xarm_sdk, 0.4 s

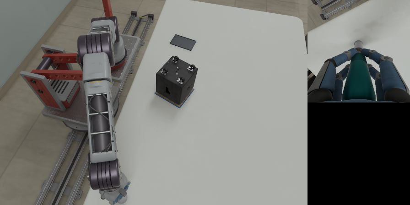R 591 -666 139, -2 1 -100, 35 93 1, 9, tips 20 -12 145, 18 13 146, -18 6 144, -18 -6 143. Base. Camera 764 -794 1001, -14 52 -84, 96 27 0
arm.set_servo_cartesian([590.6, -666.4, 138.8, 179.6, -1.3, 159.2])
arm.set_gripper_position(61)
arm.move_thumb(20.1, -11.9, 145.3)
arm.move_index(18.4, 13.2, 145.7)
arm.move_middle(-18.4, 6.0, 143.5)
arm.move_ring(-18.4, -6.1, 143.4)
base.move(0.0, 0.0, 0.0)

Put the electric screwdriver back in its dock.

arm.set_servo_cartesian([590.3, -665.8, 128.4, 179.7, -1.2, 159.1])
arm.set_gripper_position(4)
arm.move_thumb(18.3, 0.1, 139.3)
arm.move_index(17.4, -4.8, 136.7)
arm.move_middle(-19.4, -6.0, 136.5)
arm.move_ring(-19.4, 6.8, 136.4)
